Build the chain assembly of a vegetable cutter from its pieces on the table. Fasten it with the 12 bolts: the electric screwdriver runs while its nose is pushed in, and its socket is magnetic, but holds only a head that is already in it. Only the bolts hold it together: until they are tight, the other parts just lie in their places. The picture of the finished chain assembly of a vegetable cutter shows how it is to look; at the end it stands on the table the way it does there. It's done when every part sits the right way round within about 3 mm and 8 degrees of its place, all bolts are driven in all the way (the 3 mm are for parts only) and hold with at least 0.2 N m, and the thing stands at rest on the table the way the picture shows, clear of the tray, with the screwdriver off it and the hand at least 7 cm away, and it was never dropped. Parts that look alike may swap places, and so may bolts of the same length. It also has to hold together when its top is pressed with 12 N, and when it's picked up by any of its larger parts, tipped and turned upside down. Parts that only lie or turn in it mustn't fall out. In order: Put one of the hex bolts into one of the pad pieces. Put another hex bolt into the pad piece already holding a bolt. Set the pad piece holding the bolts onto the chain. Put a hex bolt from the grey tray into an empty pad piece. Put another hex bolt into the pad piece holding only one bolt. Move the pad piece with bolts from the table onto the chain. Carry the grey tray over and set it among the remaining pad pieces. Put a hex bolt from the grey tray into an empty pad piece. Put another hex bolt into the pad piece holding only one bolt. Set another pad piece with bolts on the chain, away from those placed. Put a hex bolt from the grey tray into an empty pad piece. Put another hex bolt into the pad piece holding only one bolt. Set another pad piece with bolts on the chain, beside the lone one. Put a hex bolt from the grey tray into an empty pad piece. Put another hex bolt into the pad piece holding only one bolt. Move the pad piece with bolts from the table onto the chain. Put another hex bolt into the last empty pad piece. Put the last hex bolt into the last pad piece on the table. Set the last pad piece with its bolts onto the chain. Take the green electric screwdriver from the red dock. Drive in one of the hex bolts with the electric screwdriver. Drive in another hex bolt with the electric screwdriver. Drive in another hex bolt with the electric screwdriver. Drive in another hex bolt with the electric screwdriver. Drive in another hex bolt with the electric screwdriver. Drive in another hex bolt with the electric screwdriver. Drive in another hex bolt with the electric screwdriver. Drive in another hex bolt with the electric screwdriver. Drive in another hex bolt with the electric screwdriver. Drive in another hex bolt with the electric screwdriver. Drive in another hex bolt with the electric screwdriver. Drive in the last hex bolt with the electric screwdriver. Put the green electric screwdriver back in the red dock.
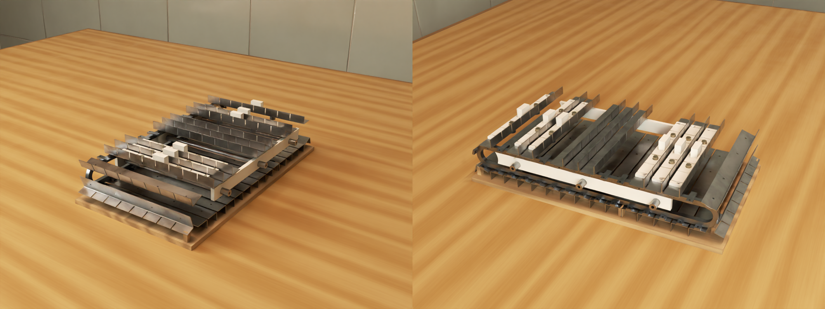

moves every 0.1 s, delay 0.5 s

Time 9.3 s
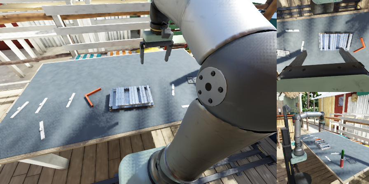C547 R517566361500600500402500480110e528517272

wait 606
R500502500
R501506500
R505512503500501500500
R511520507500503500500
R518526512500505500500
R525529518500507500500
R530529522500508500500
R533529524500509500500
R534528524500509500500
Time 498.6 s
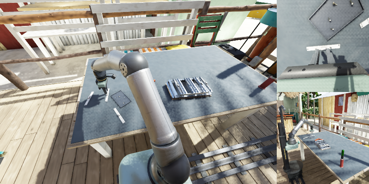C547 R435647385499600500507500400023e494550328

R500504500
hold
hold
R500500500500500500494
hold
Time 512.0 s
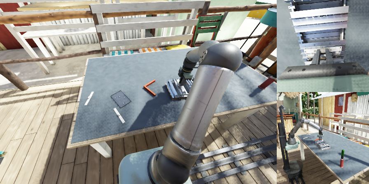C547 R580637397500600500512500401017e557539319

R500503500
R500503500
hold
hold
hold
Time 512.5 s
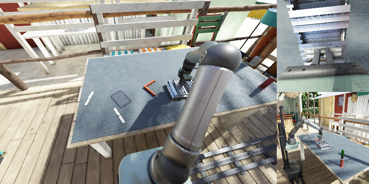C547 R580639397500600500512500401017e557539320

hold
hold
hold
hold
hold
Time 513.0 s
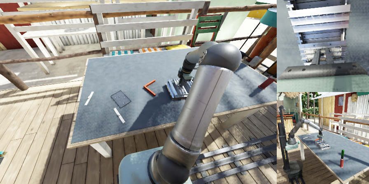C547 R580639397500600500512500401017e557539320

hold
hold
hold
hold
hold
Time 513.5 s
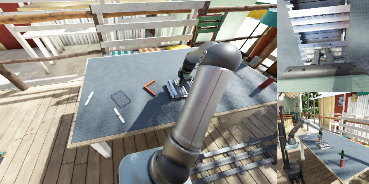C547 R580639397500600500512500401017e557539320

hold
hold
hold
hold
hold
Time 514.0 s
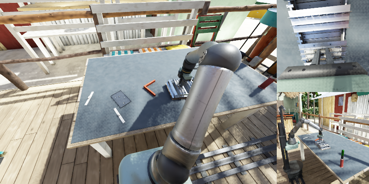C547 R580639397500600500512500401017e557539320

hold
hold
hold
hold
hold
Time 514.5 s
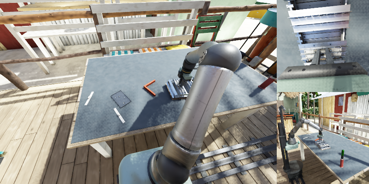C547 R580639397500600500512500401017e557539320

hold
hold
hold
hold
hold
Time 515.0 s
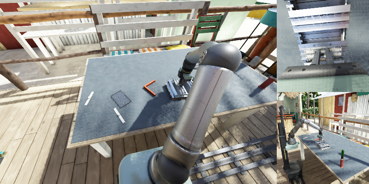C547 R580639397500600500512500401017e557539320

hold
hold
hold
hold
hold
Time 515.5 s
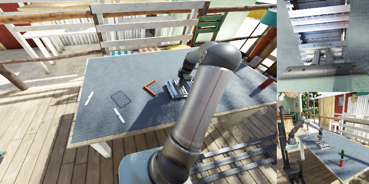C547 R580639397500600500512500401017e557539320

hold
hold
hold
hold
hold
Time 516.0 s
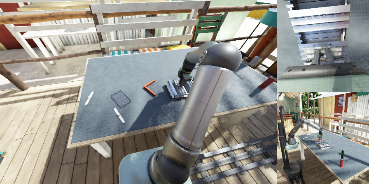C547 R580639397500600500512500401017e557539320

hold
hold
hold
hold
hold
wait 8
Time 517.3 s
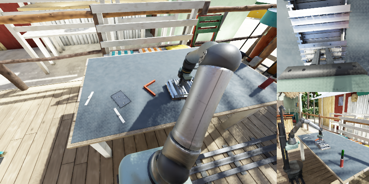C547 R580639397500600500512500401017e557539320

hold
hold
hold
hold
hold
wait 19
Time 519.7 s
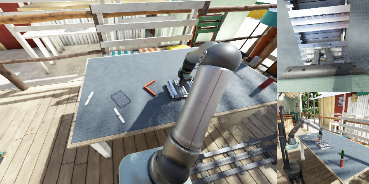C547 R580639397500600500512500401017e557539320

hold
hold
hold
hold
hold
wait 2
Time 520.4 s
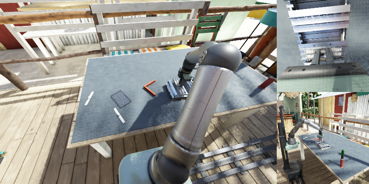C547 R580639397500600500512500401017e557539320

hold
hold
hold
hold
hold
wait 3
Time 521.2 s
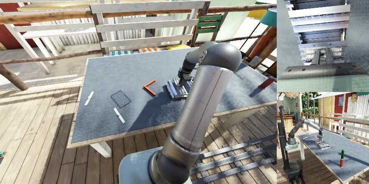C547 R580639397500600500512500401017e557539320

hold
hold
hold
hold
hold
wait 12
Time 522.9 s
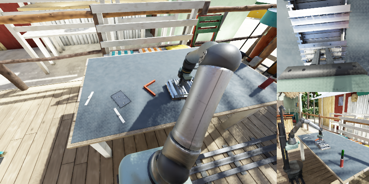C547 R580639397500600500512500401017e557539320

hold
hold
hold
hold
hold
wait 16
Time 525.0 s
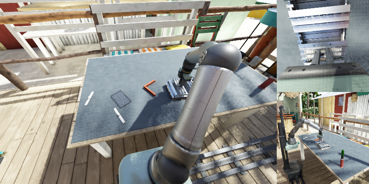C547 R580639397500600500512500401017e557539320

hold
hold
hold
hold
hold
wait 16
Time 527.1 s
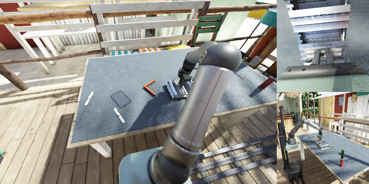C547 R580639397500600500512500401017e557539320

hold
hold
hold
hold
hold
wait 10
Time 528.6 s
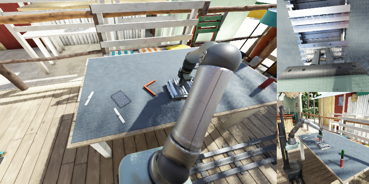C547 R580639397500600500512500401017e557539320

hold
R500503500500500500515
R500503500500500500507
hold
R500501500
R500497500
R500491500500499501500
R498487499500499502494
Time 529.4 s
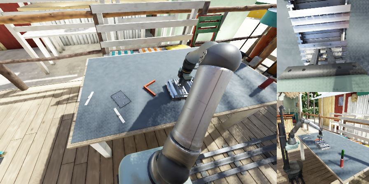C547 R580639397500600500512501401024e557539320

R490489498499498503500
R480494496499496506494
R470499495499492507500
R463500493498489507500
R459501492498487507500
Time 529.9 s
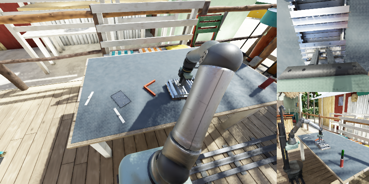C547 R580636397499600500512501401018e557539319

R459501492498486507500
R458502492498485506500
R458502492497484506503
R459502491497484506500
R458502493497485505497
